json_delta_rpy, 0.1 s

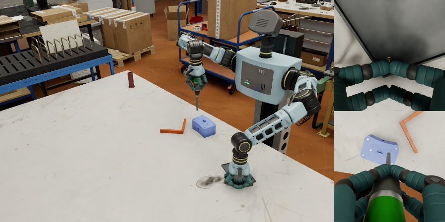R 418 -144 263, -3 0 -100, 17 -99 -1, 0, tips 20 -4 125, 19 6 126, -19 9 128, -19 -15 130. L 594 289 -1, 9 8 -99, -66 75 0, 0, tips 19 6 108, 19 -6 108, -19 -6 108, -19 6 108. Base. Camera 1352 833 929, -52 -69 -51, -78 63 -6

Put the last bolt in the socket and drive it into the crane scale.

{}
